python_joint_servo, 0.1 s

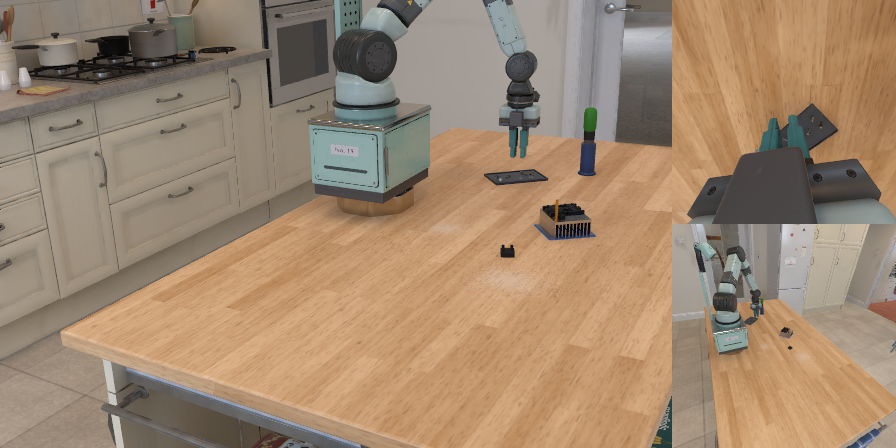R joints -64 45 -20 120 40 22 95, 279 268 99, 0 -1 -100, -99 -12 0, 14. Camera 955 -1665 642, -51 79 -34, 85 53 -4
arm.servo_j([-1.108, 0.790, -0.348, 2.087, 0.691, 0.382, 1.652])
arm.gripper.move(0.014)

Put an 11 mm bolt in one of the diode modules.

arm.servo_j([-1.223, 0.825, -0.345, 2.075, 0.761, 0.369, 1.793])
